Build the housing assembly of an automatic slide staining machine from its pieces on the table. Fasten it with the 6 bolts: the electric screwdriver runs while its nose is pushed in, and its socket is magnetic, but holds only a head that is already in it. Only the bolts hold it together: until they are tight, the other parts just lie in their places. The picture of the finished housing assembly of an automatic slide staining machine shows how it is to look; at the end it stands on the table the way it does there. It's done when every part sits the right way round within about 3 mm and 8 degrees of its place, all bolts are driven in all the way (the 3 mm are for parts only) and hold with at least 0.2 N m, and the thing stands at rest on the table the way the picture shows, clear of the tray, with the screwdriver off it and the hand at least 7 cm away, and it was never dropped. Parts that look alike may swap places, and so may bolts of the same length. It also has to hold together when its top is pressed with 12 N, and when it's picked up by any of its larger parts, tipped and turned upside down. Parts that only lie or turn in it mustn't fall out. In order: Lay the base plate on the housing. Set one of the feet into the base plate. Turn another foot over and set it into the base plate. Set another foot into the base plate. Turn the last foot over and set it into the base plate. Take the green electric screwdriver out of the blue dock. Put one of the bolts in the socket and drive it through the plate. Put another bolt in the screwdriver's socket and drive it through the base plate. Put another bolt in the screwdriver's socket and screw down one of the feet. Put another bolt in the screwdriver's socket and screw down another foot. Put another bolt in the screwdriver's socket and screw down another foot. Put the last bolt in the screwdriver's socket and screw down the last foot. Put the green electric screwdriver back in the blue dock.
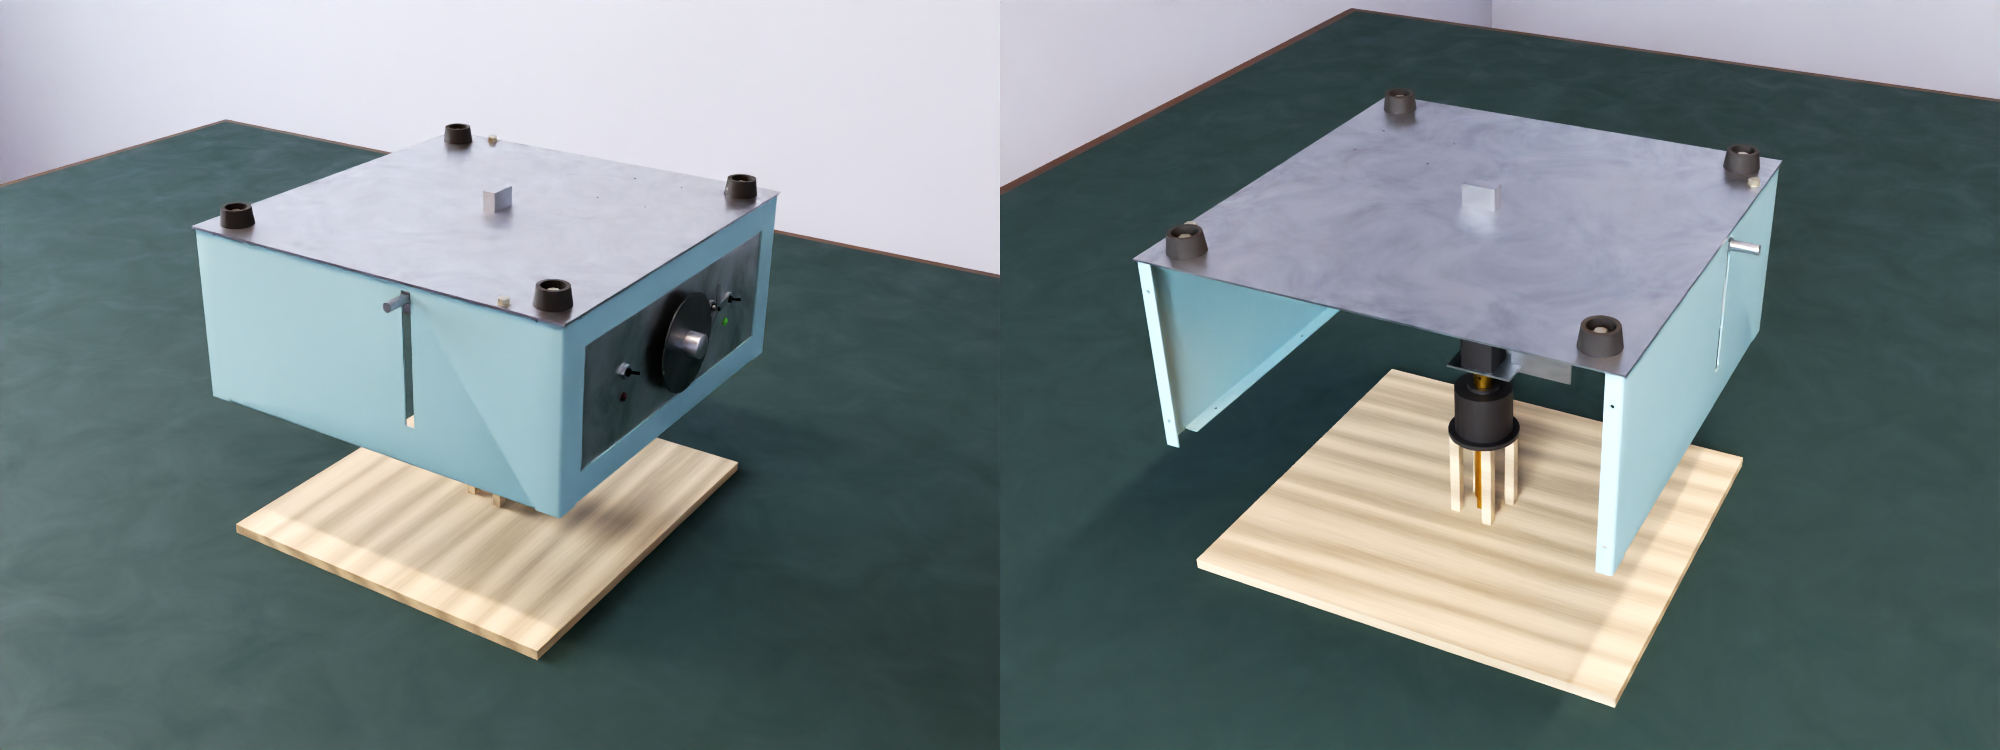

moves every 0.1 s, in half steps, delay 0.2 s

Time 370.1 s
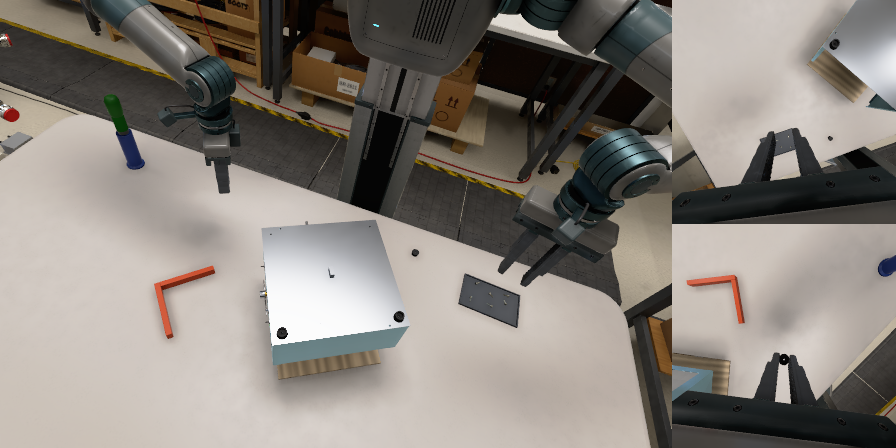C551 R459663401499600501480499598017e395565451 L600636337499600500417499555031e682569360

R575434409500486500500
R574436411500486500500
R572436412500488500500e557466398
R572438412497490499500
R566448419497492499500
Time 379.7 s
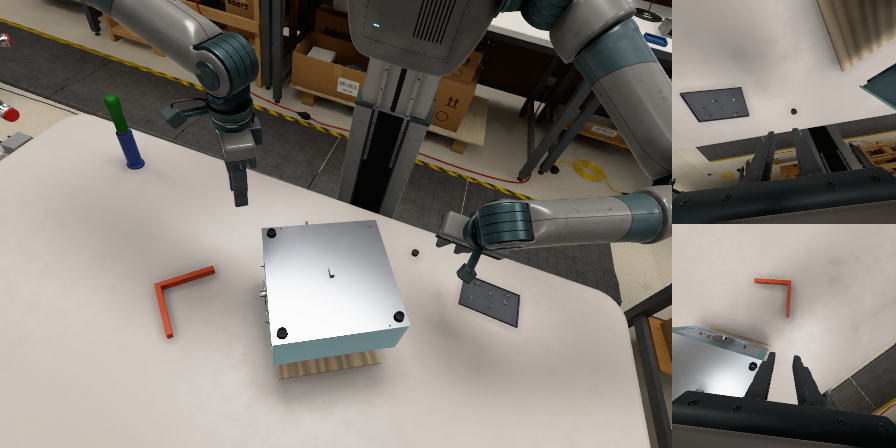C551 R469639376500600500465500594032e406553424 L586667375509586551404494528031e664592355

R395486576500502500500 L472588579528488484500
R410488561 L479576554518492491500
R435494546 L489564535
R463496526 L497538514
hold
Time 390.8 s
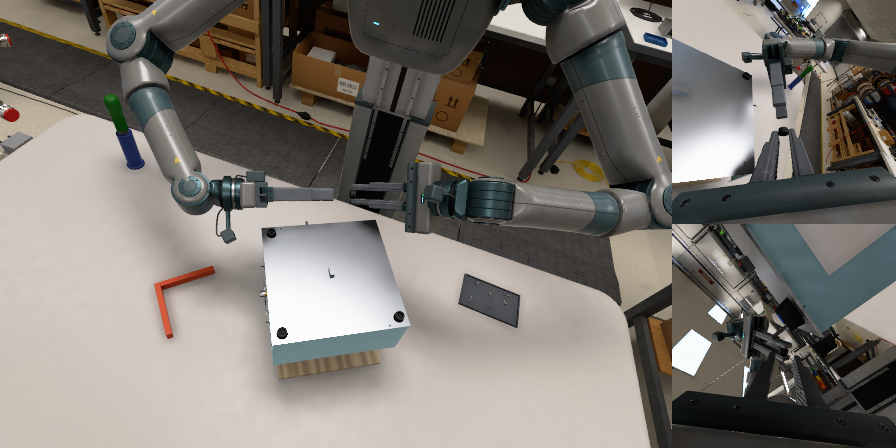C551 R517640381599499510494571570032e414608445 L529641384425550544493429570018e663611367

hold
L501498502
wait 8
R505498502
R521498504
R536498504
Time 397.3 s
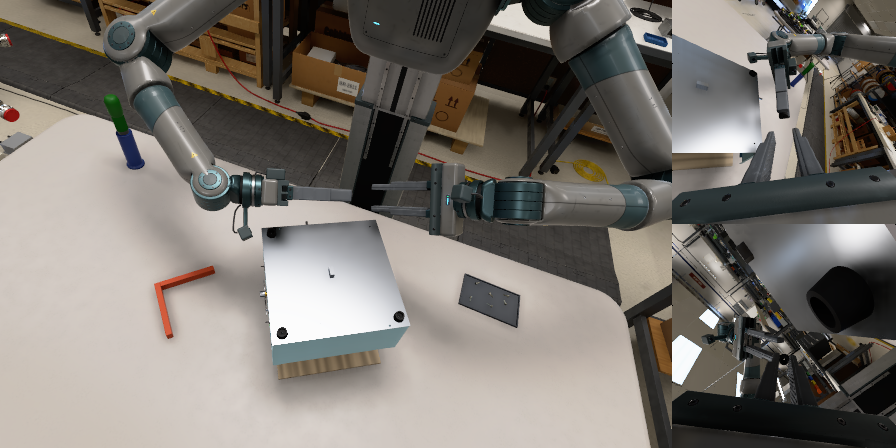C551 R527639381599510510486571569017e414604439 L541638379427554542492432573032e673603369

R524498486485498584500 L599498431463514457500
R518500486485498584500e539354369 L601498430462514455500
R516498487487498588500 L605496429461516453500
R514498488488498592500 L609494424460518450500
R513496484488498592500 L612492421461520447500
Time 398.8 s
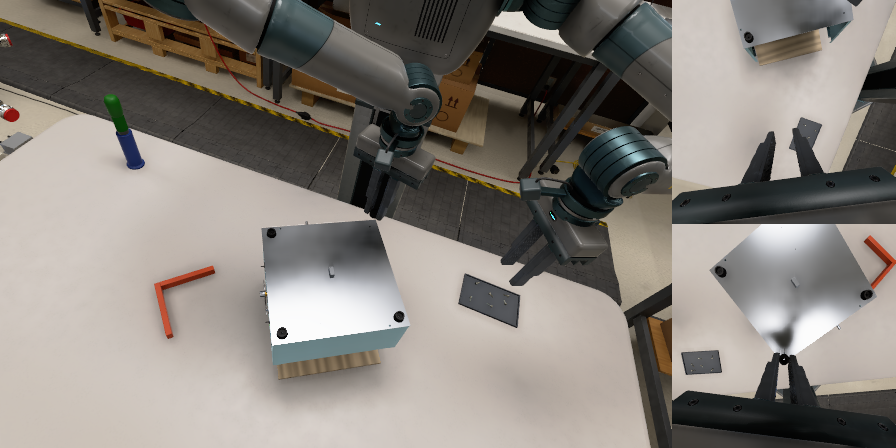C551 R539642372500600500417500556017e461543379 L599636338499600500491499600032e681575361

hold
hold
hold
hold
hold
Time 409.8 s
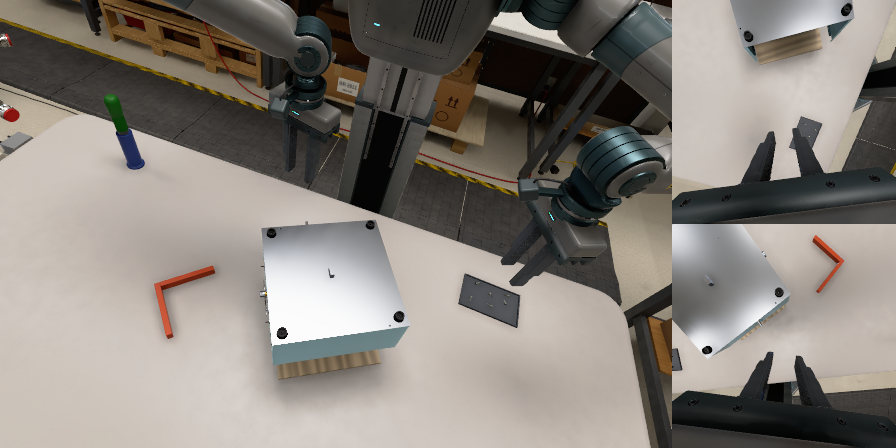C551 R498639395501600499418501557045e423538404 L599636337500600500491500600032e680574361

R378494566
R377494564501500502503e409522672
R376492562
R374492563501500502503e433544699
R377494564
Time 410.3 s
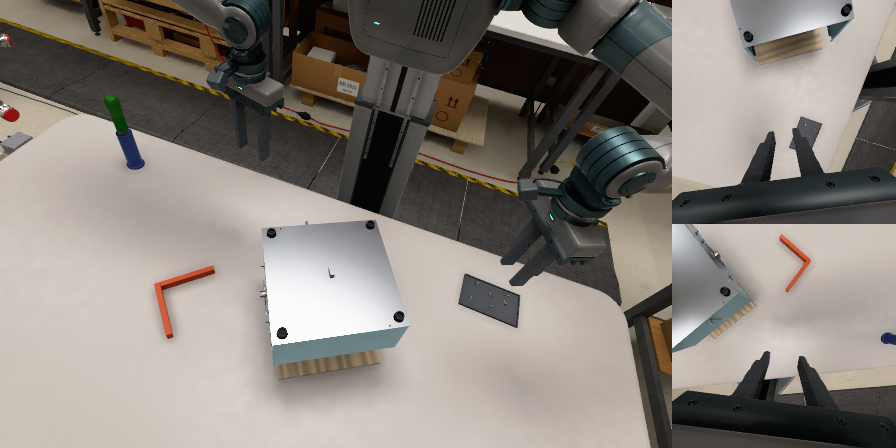C551 R472638408501600500418500557051e401537435 L599636338500600500491500600032e680574361

R378496566
R380494565
R380494565
R382496564
R381498562501500502505
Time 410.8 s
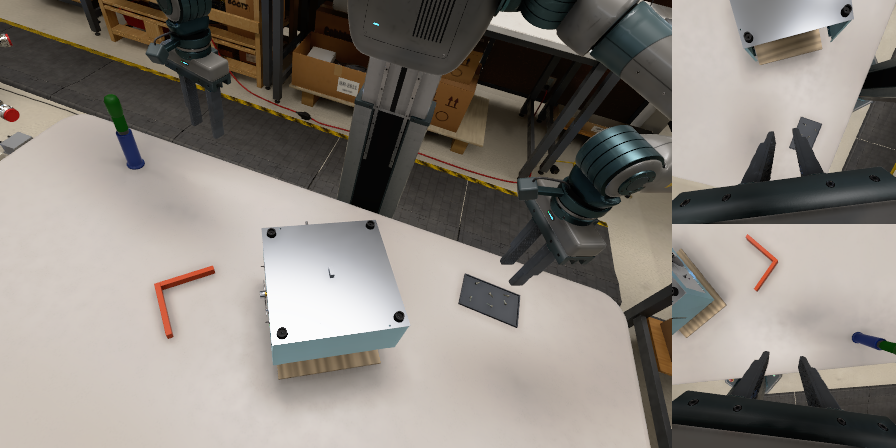C551 R446637421501600501418501557054e391546478 L599635338500600500491500600032e680574360

R382498564
R379496563501500502497
R379492563
R379490563e539536594
R379490563
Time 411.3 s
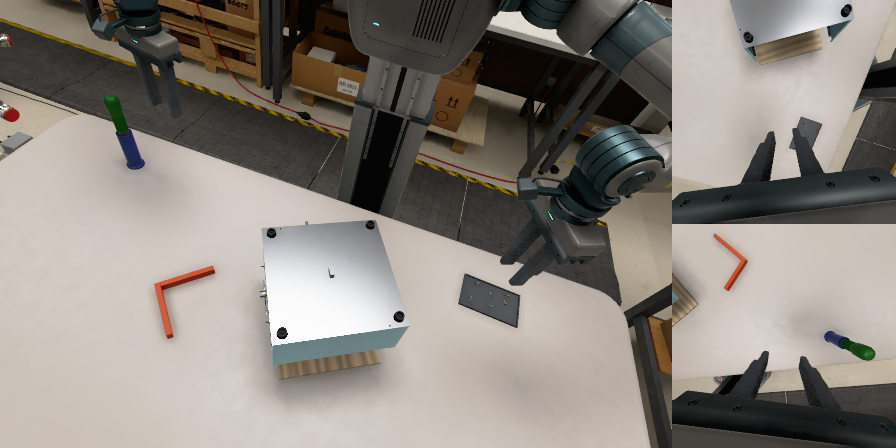C551 R420636434502600501417501556056e396555513 L599635338500600500491500600032e680574360

R378492561
R380496560e530522551
R382500560
R400510552
R426524541
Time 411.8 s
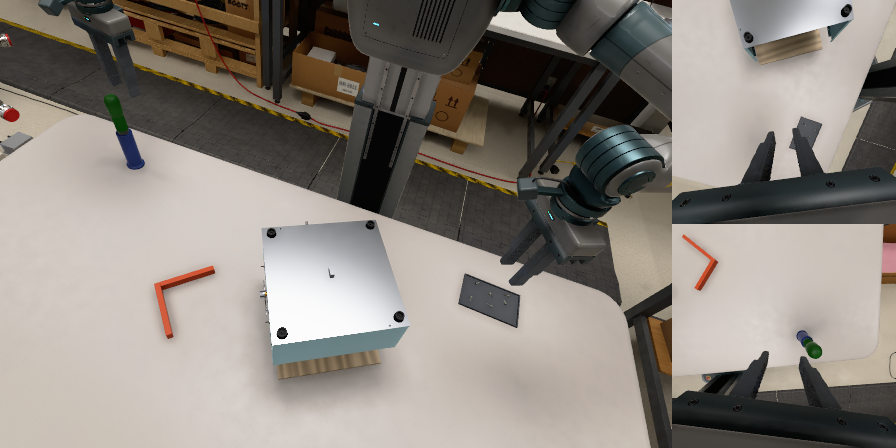C551 R394635447502600500417502556056e404561530 L599635338500600500491500600032e680574360

R455522523
R480514510
hold
hold
hold
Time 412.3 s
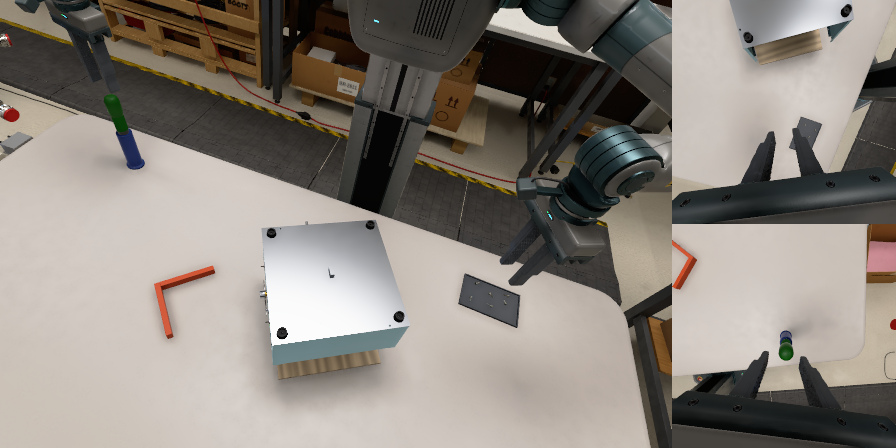C551 R382639454502600501417501556056e407563534 L598636338500600500491500600032e680574360

hold
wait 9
R501502502
R500520504e499508498
R499546507
R499580507
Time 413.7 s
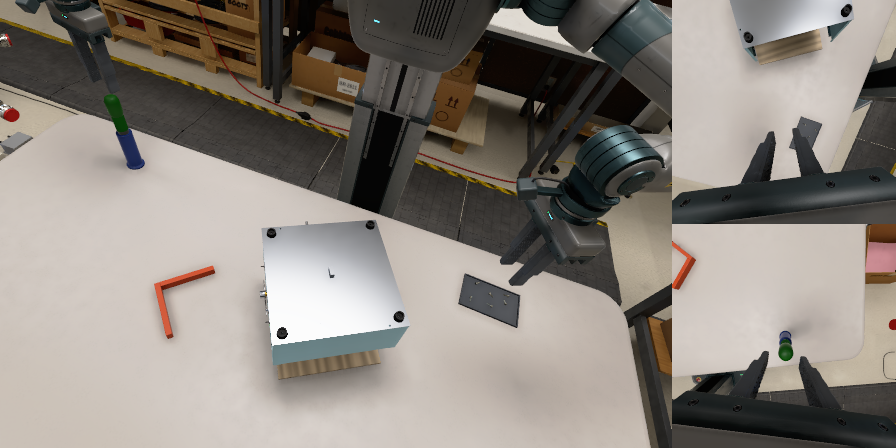C551 R382639454501600501417501557056e407563534 L599635338500600500491500600032e680573360

R499606507
R500616504e477474464
R500610504e473466455
R502586504
R503558503e480474463
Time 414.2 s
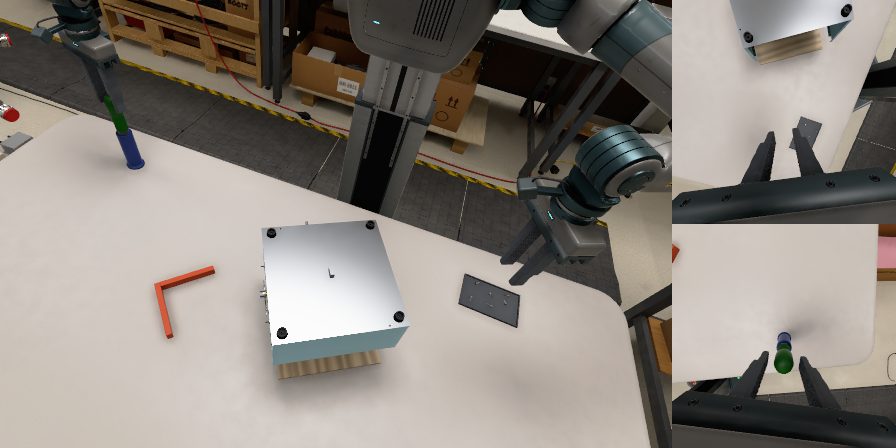C551 R381656454501600501418501557056e405562531 L599635338500600500491500600032e680574360

R503532503 Le499504498
Re493490488
hold
R502496499
hold
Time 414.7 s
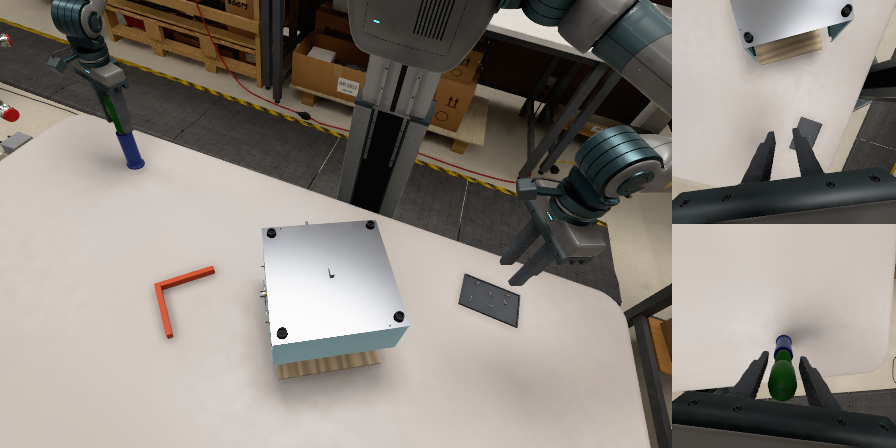C551 R381669455501600501418500557056e401558525 L598636338500600500491500600032e680574360

R502498499500500500460
R503498501500500500460
R501498502500500500460
R501498502498500501490
R501498502500500500490
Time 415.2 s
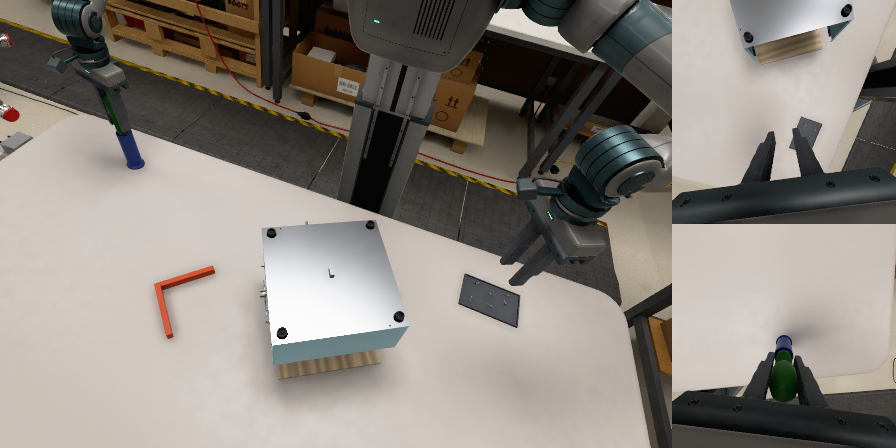C551 R381669455501600501418501557035e401557524 L599636338500600500491500600032e680573360

R501498502501500502490
hold
hold
hold
hold
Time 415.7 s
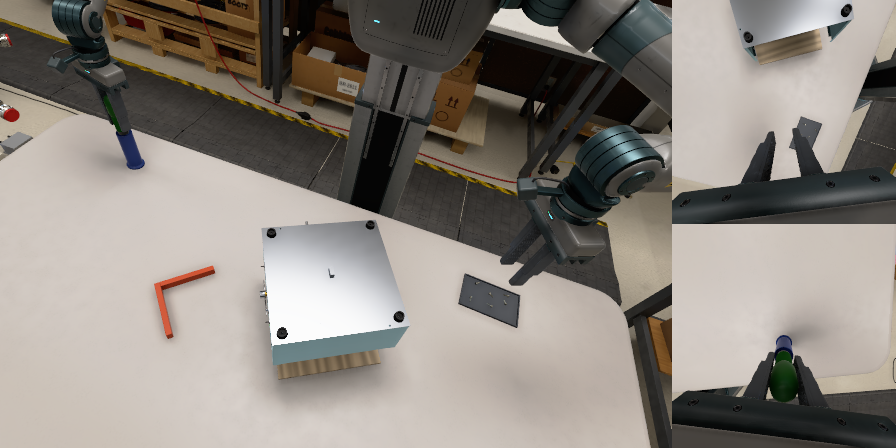C551 R381669455501600501418500557035e401557524 L599635338500600500491500600032e680573360

hold
hold
hold
hold
hold
hold
hold
hold
hold
hold
hold
hold
hold
hold
hold
hold
hold
hold
hold
hold
hold
hold
hold
hold
hold
hold
hold
hold
hold
hold
hold
hold
hold
hold
hold
hold
hold
hold
hold
hold
hold
hold
hold
hold
hold
hold
hold
hold
hold
hold
hold
hold
hold
hold
hold
hold
hold
hold
hold
hold
hold
hold
hold
hold
hold
hold
hold
hold
hold
hold
hold
hold
hold
hold
hold
hold
hold
hold
hold
hold
hold
hold
hold
hold
hold
hold
hold
hold
hold
hold
hold
hold
hold
hold
hold
R501498502500500500500
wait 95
R501494502 L503502503500500500503
R501482502 L510516509500506500500
R501464502 L522536517500512500489
R501448502 L536566529501524502500
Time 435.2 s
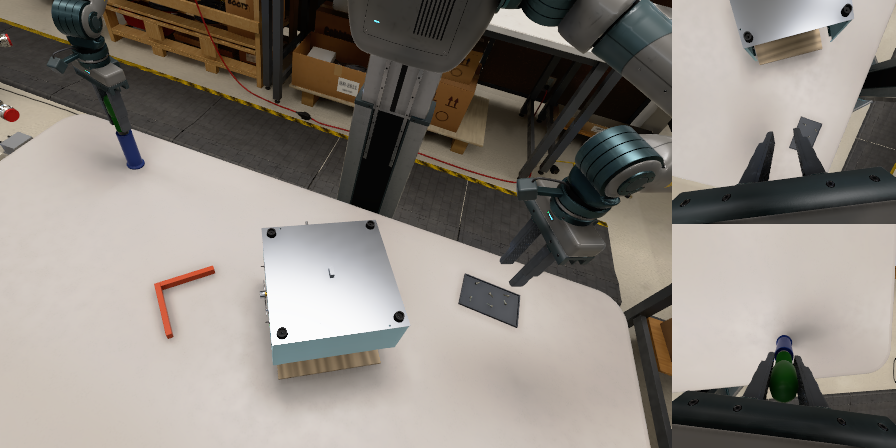C551 R381669455501600501418501557035e401557524 L599636338500600500491500600035e680573360

R503438503 L548590538501538502486
R503430501 L557604544501550502500
R503418501 L559610543502558504493
R503400501 L560610545500564504500
R503382501e516506528 L560612545500566504500
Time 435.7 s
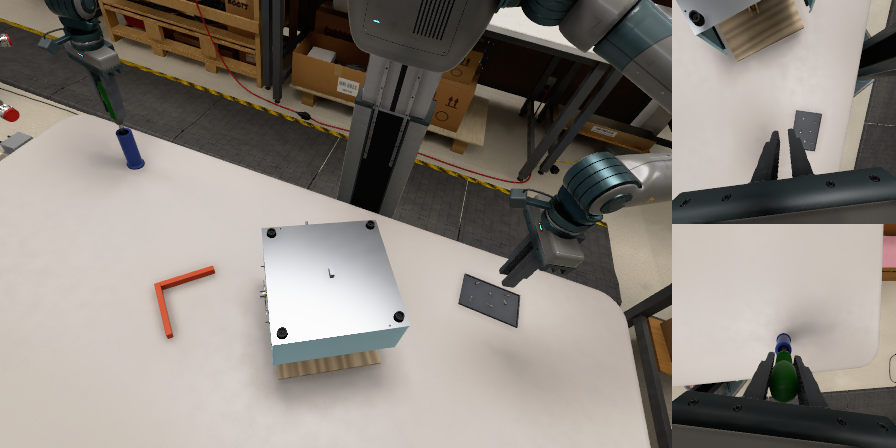C551 R381658455501600500418501557035e403557529 L607652344500600501515499599008e687576368

R507370497 L556612546500564504500
R514366492 L554612542500560504500
R532370483 L548608538499552503500
R548380469e491498484 L543600532499542503500
R570402454 L530580525499528503500
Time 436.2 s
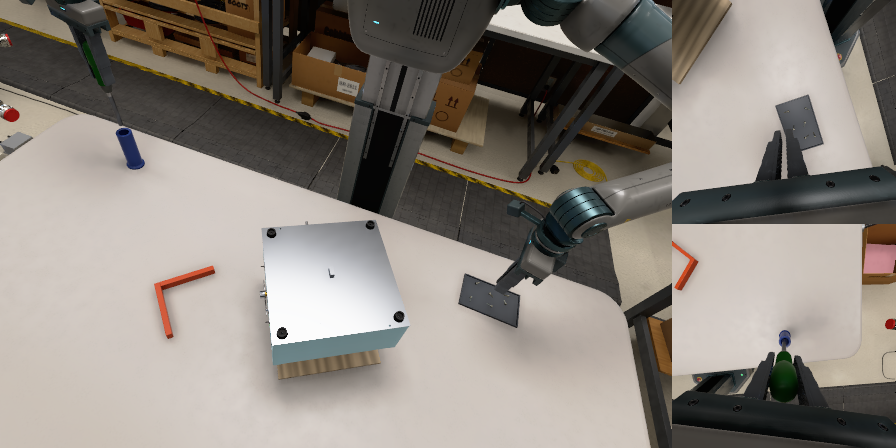C551 R382633454501600500418501557035e406557535 L618676353497600502558500582008e694578377

R588424440 L519558516
R602450432e467488442 L510540509500506500500
R609464429 L506526504
R614474429 L503514501
R615478428
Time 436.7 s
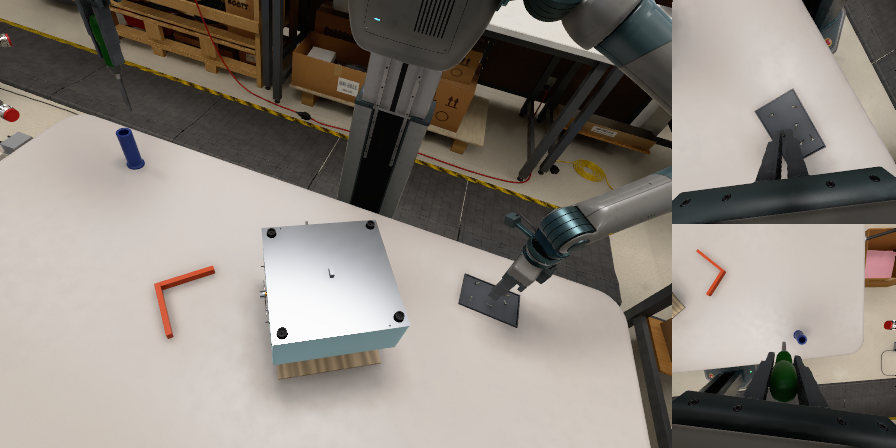C551 R398615443500600501417500556035e403555528 L623691357497600503570500571008e695582381

R617480428e462476399
R618482425
R616480424 L501498502
R614478420
R614478420
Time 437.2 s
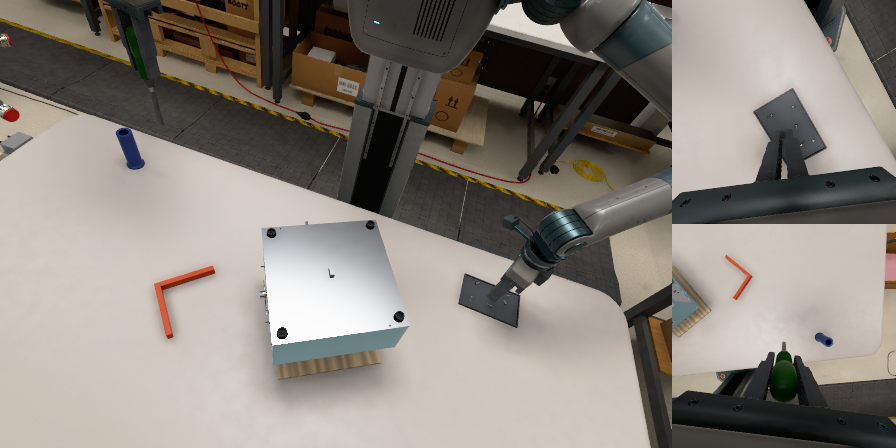C551 R422612427500600501417499557035e395551509 L623692357497600503570500571008e695583380

R615482422
R617482426
R619482427
R617482428e520462338
R615482427
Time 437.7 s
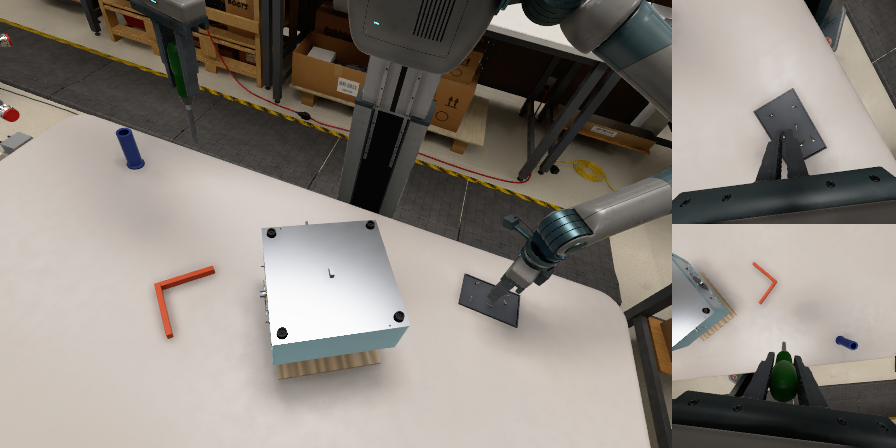C551 R445608410500600501418499557035e391543478 L623692357497600503570500571008e695583381

R614480425497500499500
R614478425e553464346
R615478427
R613480427
R613482427e579472366
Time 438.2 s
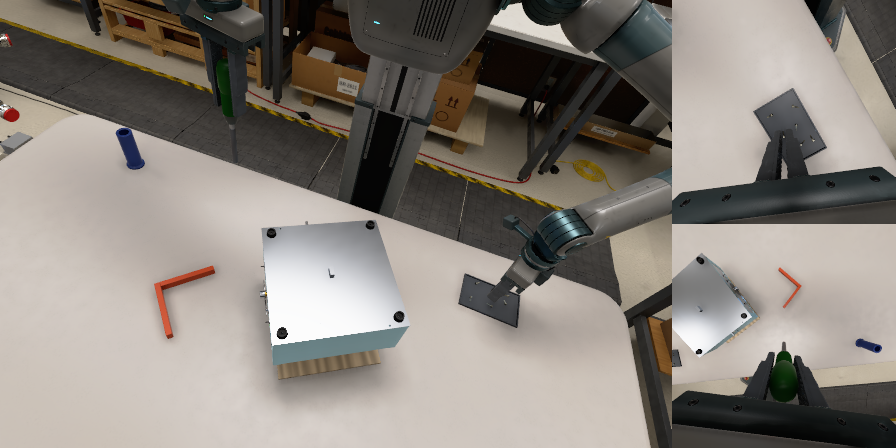C551 R469604394500600501417499556035e398535444 L623692357497600503570500571008e695583381

R613482427
R611480428
R610478431
R610480431e597480399
R606482432
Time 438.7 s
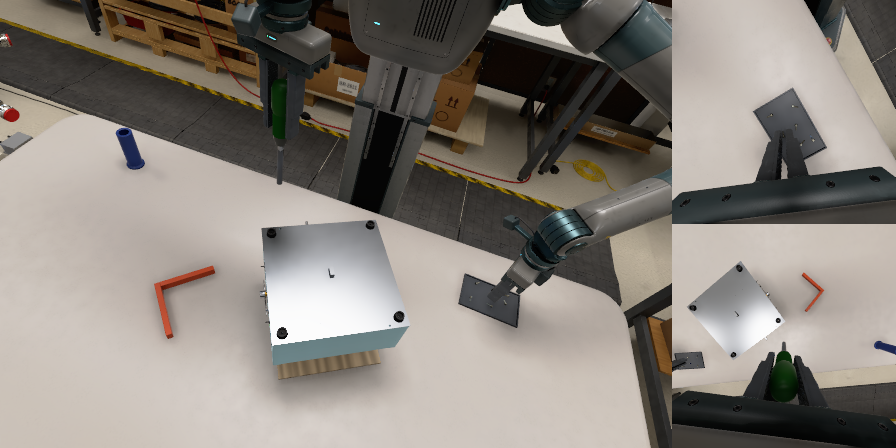C551 R493601378500600501418499557035e415529415 L623692357497600503570500571008e695583381

R591486443
R570488456
R541492474
hold
hold
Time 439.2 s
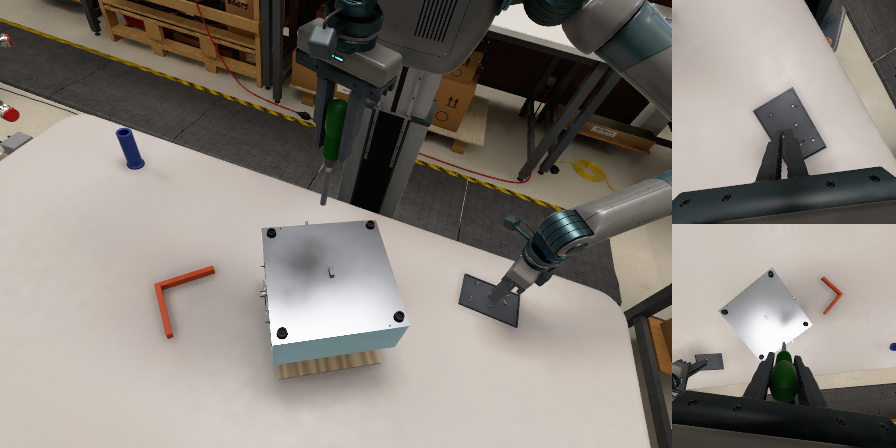C551 R513598365500600501417499556035e434526397 L624693357497600503570500571008e695583381

hold
hold
hold
hold
hold
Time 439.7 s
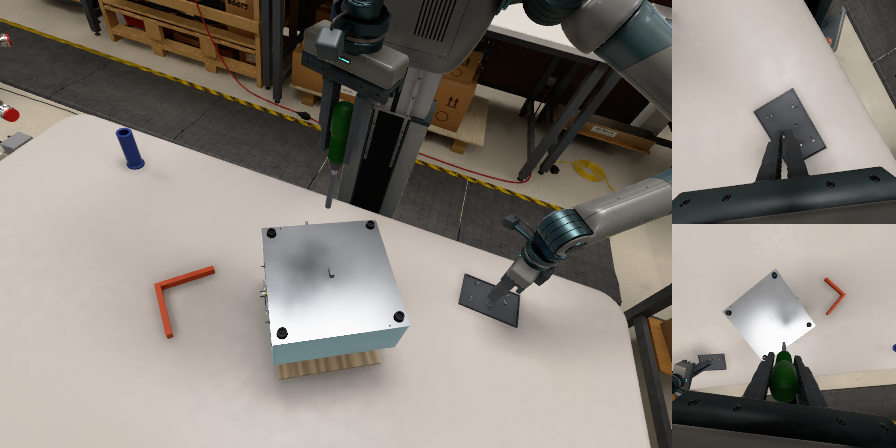C551 R514598364500600500418500557035e436526396 L623692357497600503570500571008e695583381

hold
hold
L499498503
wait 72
L499506503
L497520503
L494534502
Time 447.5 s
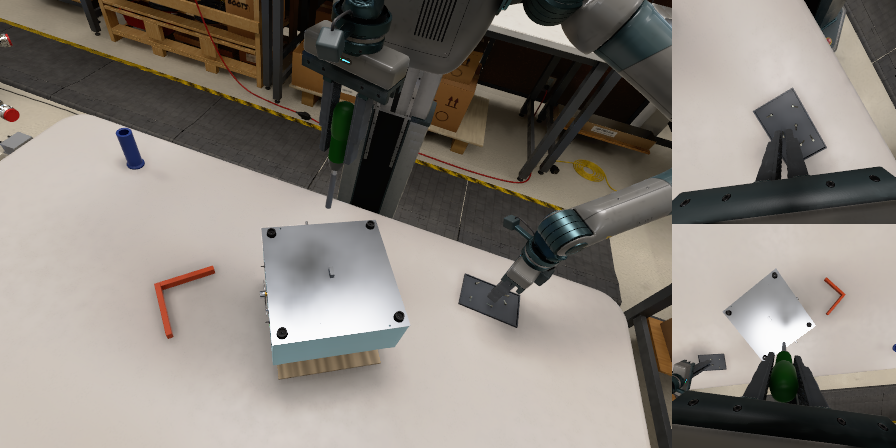C551 R514598364500600500417500557035e436526396 L623692357497600503570500571008e695583381

L494542502497500499500
L494538502
L494530502
L496518502
hold
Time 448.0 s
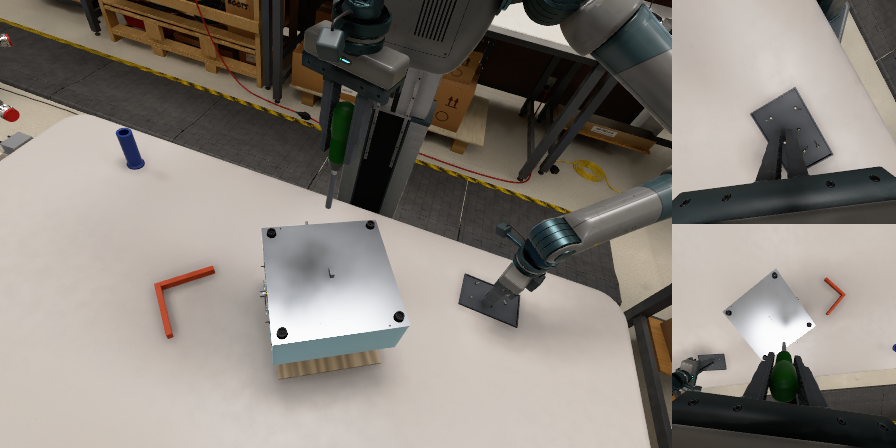C551 R514598364500600500417500557035e436526396 L623700357497600502570500571008e693587380

hold
hold
hold
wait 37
L499502503500500500491
hold
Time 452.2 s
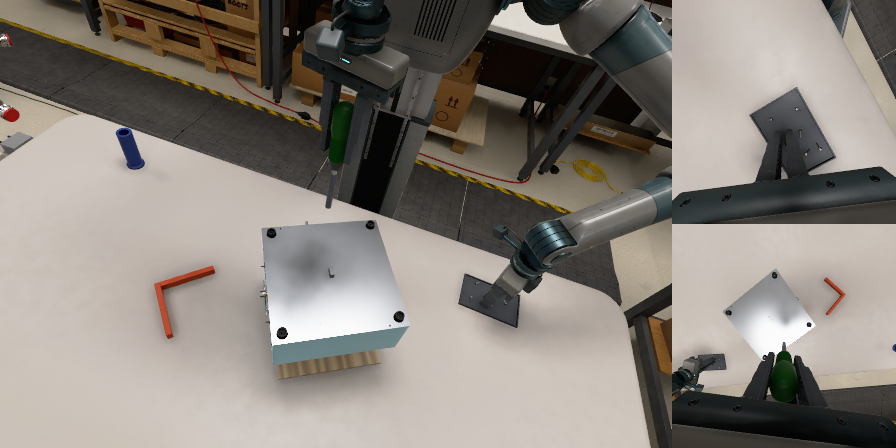C551 R514598364500600500417500557035e436526396 L622701357497600502570500571008e692589380

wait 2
L499498503
L501484502
L499468503
L495452504501496502500
L484446509504488505500
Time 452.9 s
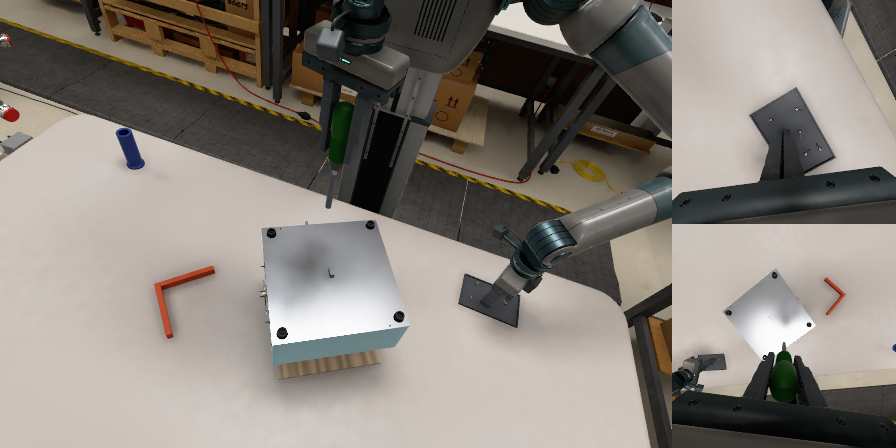C551 R514598364500600500417500557035e436526396 L622701357498600502570500571002e692589380

L470446512512468508500
L458448513521448513500
L449454517528430515500
L446460516535420516500
L447464518540416512500e495496489
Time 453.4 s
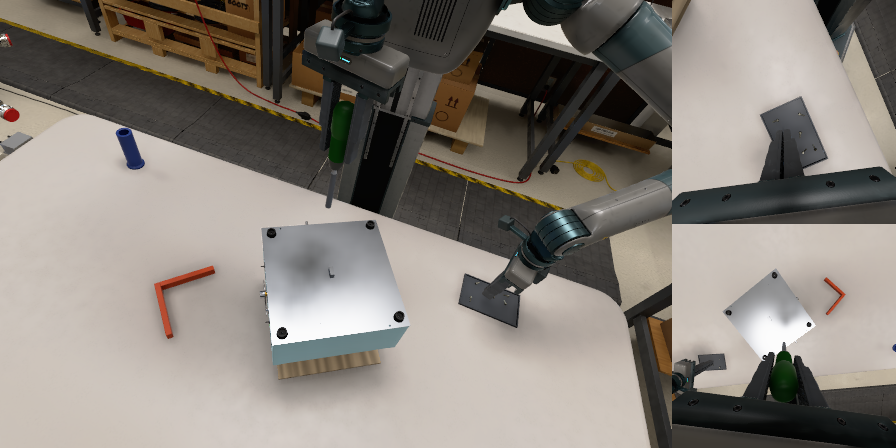C551 R514598364500600500417500557035e436526396 L619691358493600507558499581002e694584380

L447464518543416510500
L449464517546418507500
R502496506 L450466516549420504500
R518498508 L453468517552422500500
R543500510 L455470516556422499500
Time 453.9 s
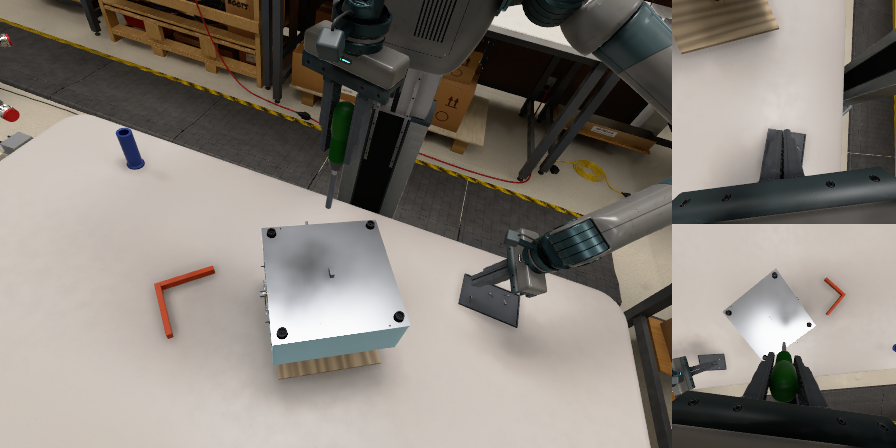C551 R514598364500600500417500556035e436526396 L608683361475594525503475597002e694583379

R575500514 L457470516557424496500
R603502518 L459470515560428493500
R619502522e601488445 L459470517563432489500
R627504523 L459468517566434488500
R628504523 L457468516569438484500
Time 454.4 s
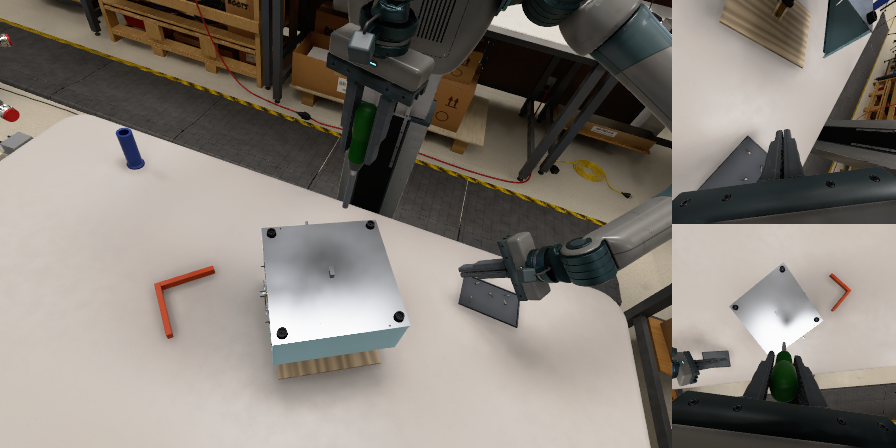C551 R525598366500600500418500557035e444525390 L598677364457581541453441566002e692586378

R628508523 L456468514572440481500
R630512522 L456466514573444478500
R628518523 L457464511575448478500
R617526521 L457462511579452476500e472522479
R596530519 L453460513580456473500
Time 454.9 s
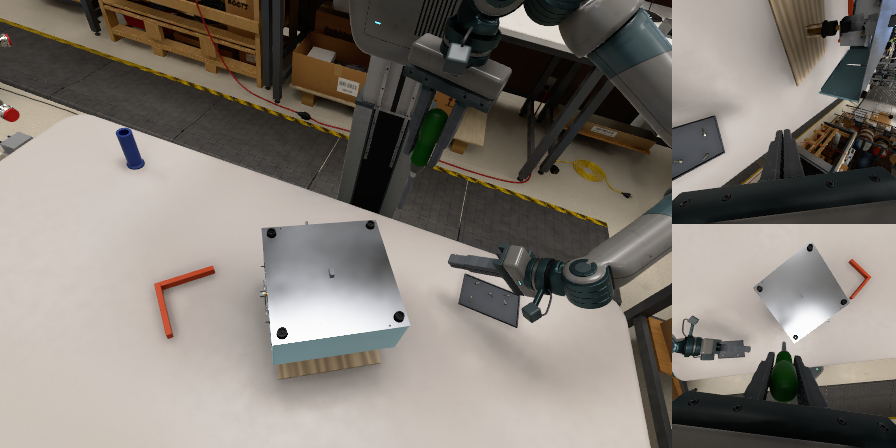C551 R553600369499600500418499557035e469523380 L589671367444561555428431503002e688590376

R564530514 L452458514581462471500
R536528509 L448456515581466471500
R513524505 L448452515581470471500
R502518506 L448450515575474473500
R500510504 L457448511558482478500
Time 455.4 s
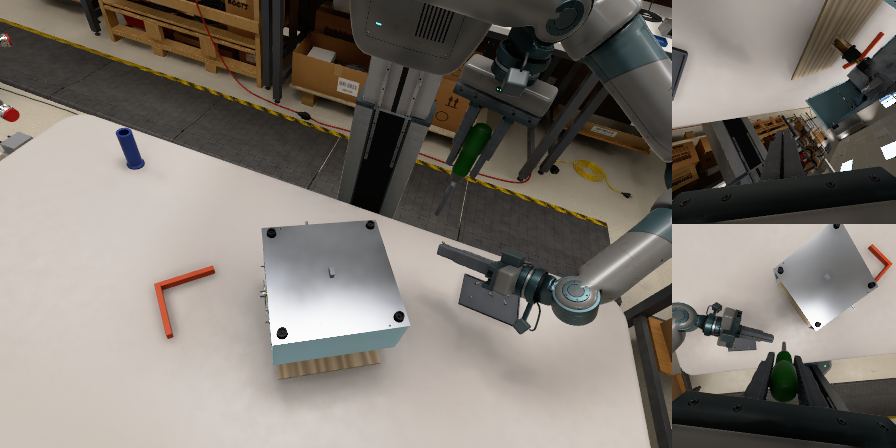C551 R572607372499600500418499557035e488527375 L580662369434538565425462446002e682595372

L469450509540490486500
L483464507
hold
L497494503502500499500
L499498503
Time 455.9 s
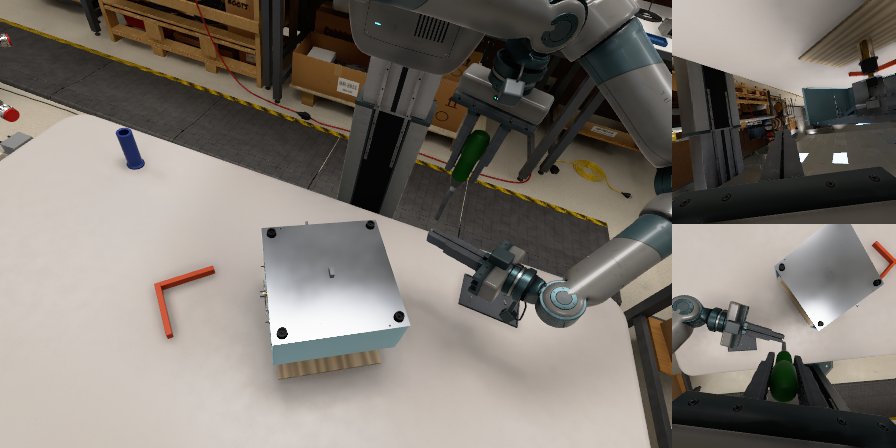C551 R572610373500600500418500557035e489529375 L572653371430521568430499429002e679597370

hold
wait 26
R497498503
R497512499
R497530497
R497536497
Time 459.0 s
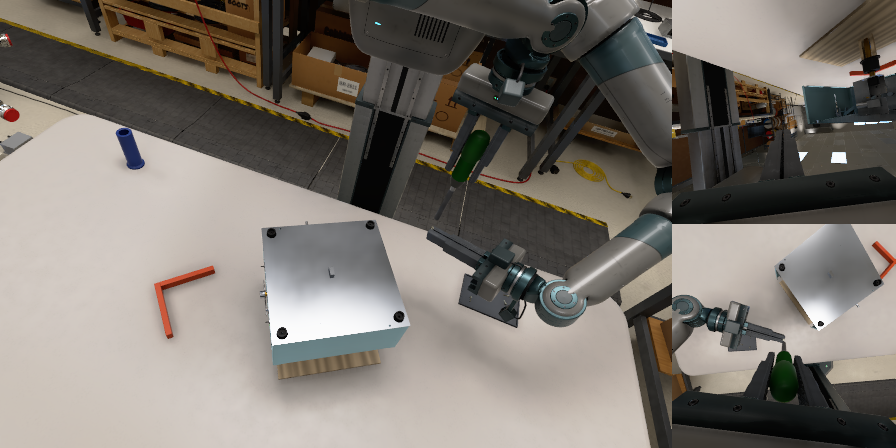C551 R572610372500600500418500557035e489529375 L572652371430521569430499429002e679597370

R497530499
R498516501500500500500
hold
hold
hold
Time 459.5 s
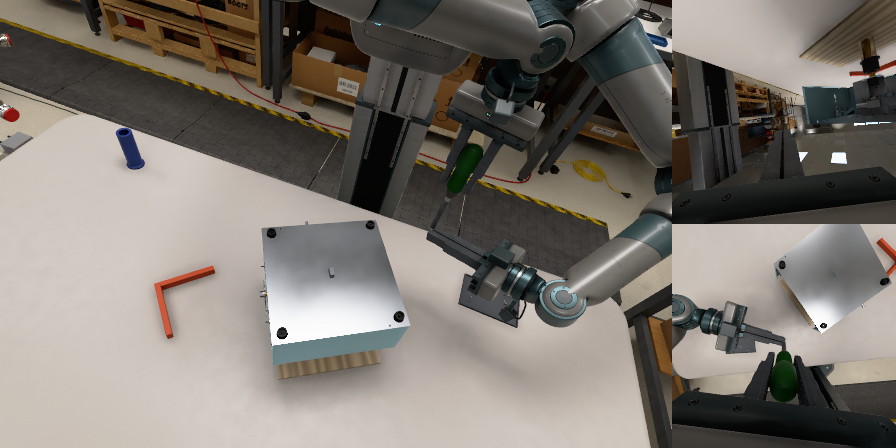C551 R572616371500600500417500556035e489533374 L572652371430521569430500429002e679597370

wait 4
R499498503
R498498501
R500498500
L499496503
hold
R499494503
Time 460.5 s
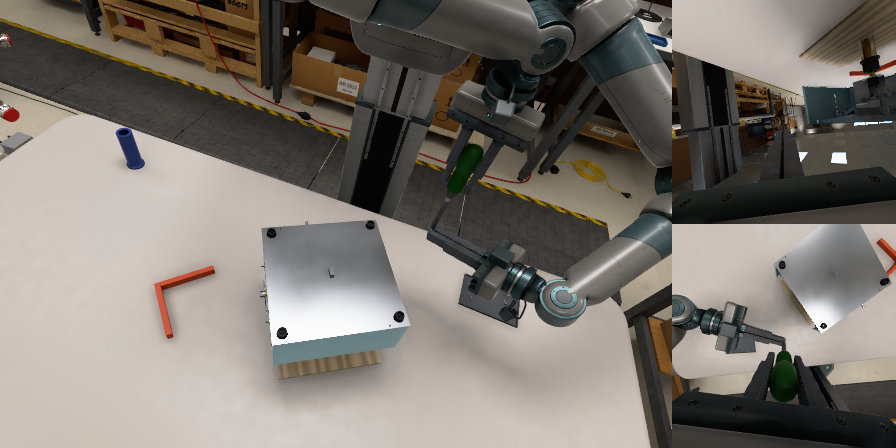C551 R572616371500600501417499556035e489533374 L572652371430521569430499429002e679597370

R497494503500490500500
R497494503500460500500
R497494503500430500500
R497494503500410500500 L499500503500500500500
R497494503500402500500
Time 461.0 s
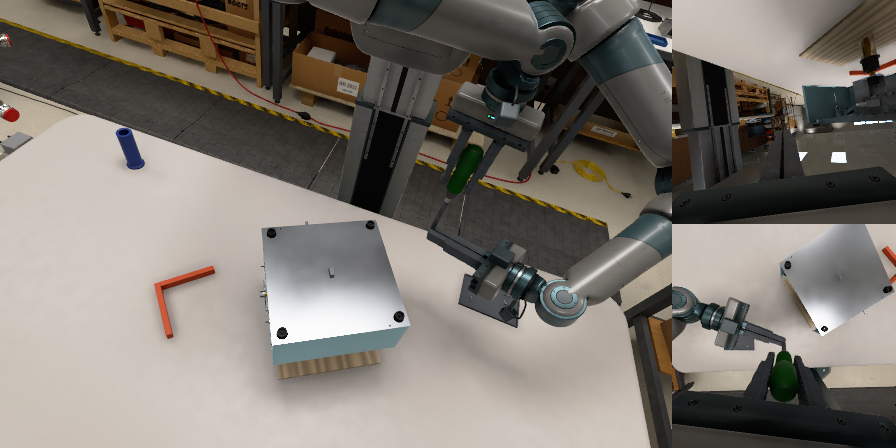C551 R572616371500600501411499546035e489533374 L572652371430520569430499429002e679597370

R497494503500400500500
R497496503500400500500
R497496503500400500500
R496496502500412500500
R499496503500450500500
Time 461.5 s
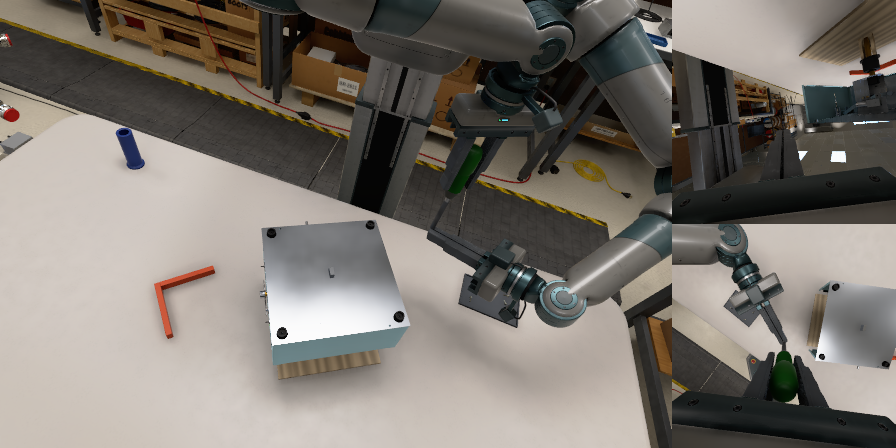C551 R572616371500600501403500476035e488536373 L572652371430520569430499429001e679597370

R499496503500488500500
R499494503
R499492503
hold
hold
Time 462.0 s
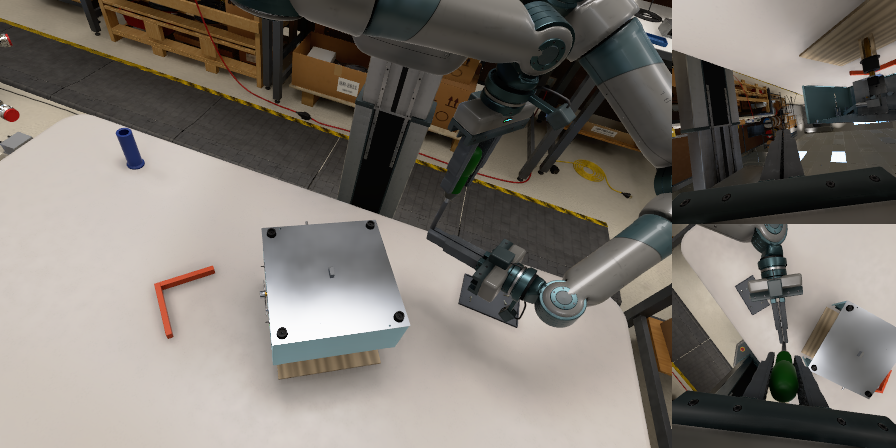C551 R572616371500600501413500451035e488538373 L572652371430520569430500429002e679597370

hold
hold
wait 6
R502498504
R503500503
hold
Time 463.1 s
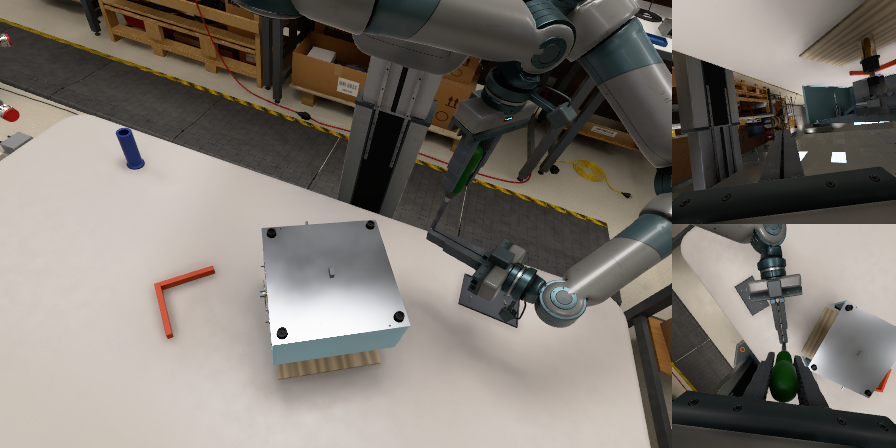C551 R572616371499600501412500452035e488537373 L572652371430520569430499429002e679597370

hold
hold
R497498503499504498500 L497496503
R497498503499530498500
R499498503499562498500
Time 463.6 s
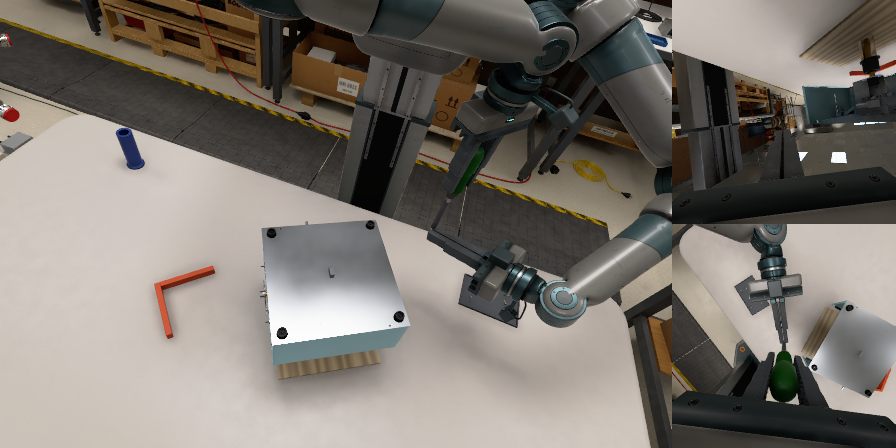C551 R572616371499600501412499452035e489537373 L572652371430520569430499429002e679597370

R499498503499586498500e503486501
R501498502497598499500
R499496503497600499500
R499498503499600498500
R499496503499600498500
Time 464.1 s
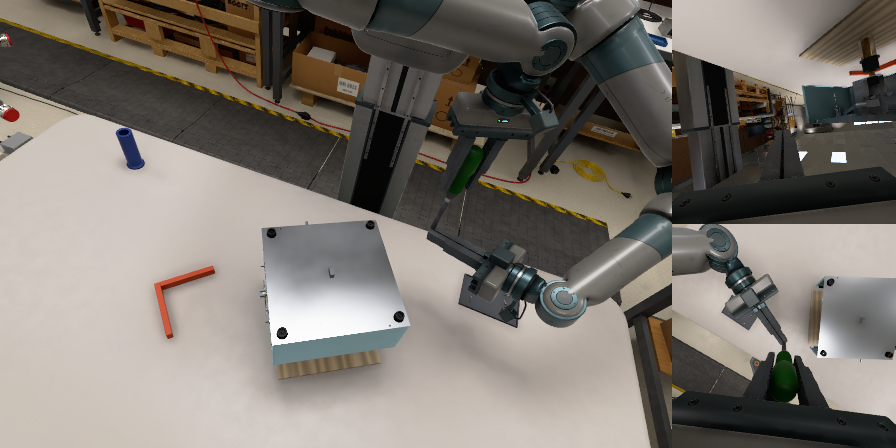C551 R572616371499600501400499500035e489535373 L572652371430520569430499429001e678597370

R499496503500596500500
R499498503
R500498504500522500500
R500498504500498500500
R497496503
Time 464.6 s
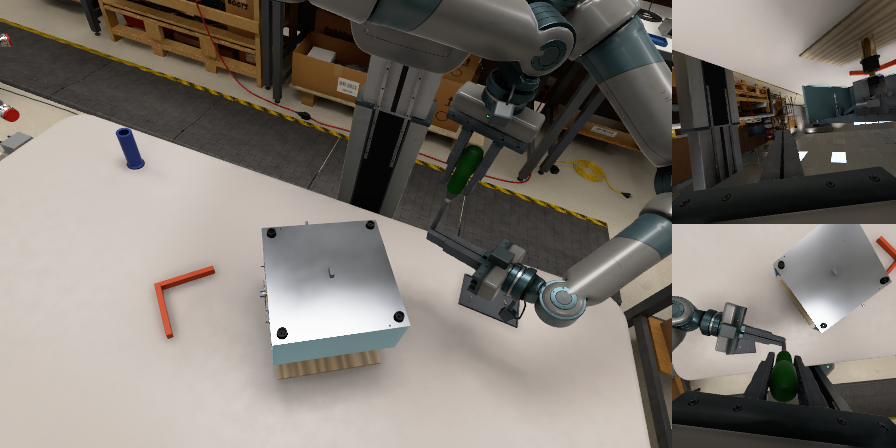C551 R572616371500600501419499559035e489533374 L572652371430520569430499429002e678597370

R497494503
hold
hold
hold
hold
hold
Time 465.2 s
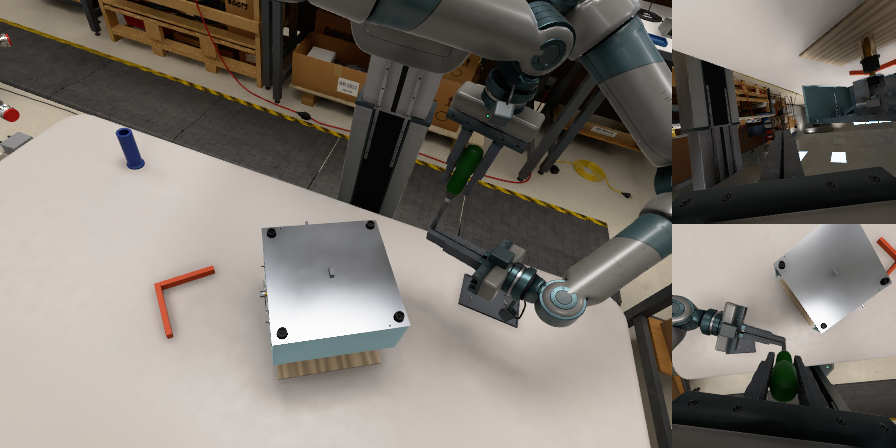C551 R572616371500600501418499557035e489533374 L572652371430520569430499429002e678597370

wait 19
L499500503499500498514
L499500503499500498509
hold
hold
hold
L508496494
